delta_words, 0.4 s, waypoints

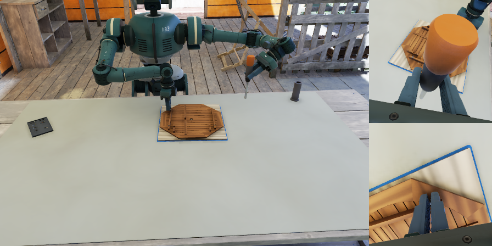R -95 755 1285, 1 100 -1, 18 1 98, 5. L 291 546 1220, -79 60 -17, -21 -1 98, 29. Base. Camera 793, -1 55 83, 100 1 0

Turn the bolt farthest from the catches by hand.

R left 1 down 17 tipaway 1 close 5 L right 1 near 1 tipaway 0 close 29 B500500500
